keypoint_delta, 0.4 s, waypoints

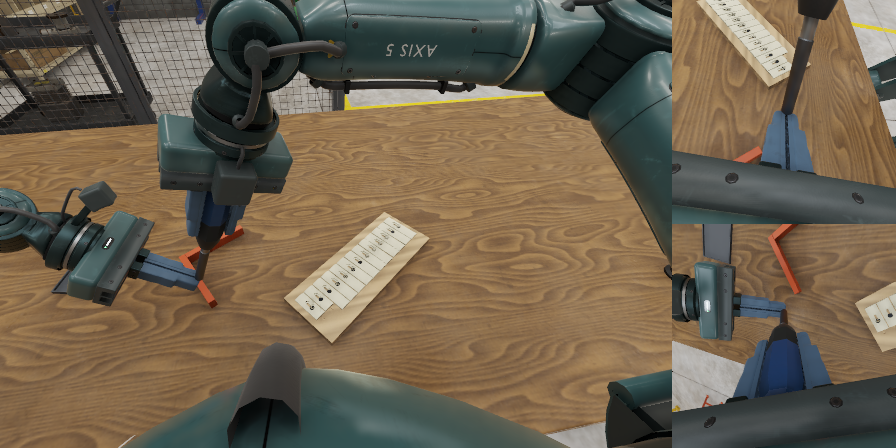R -144 246 238, -42 91 -2, 83 39 41, 28. L -210 362 237, 81 59 1, 1 1 -100, 1. Base. Camera 476, 0 72 69, 100 0 0

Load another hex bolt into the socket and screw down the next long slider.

R501500500522510511475488488 L500500500500502494500502506 B500500500
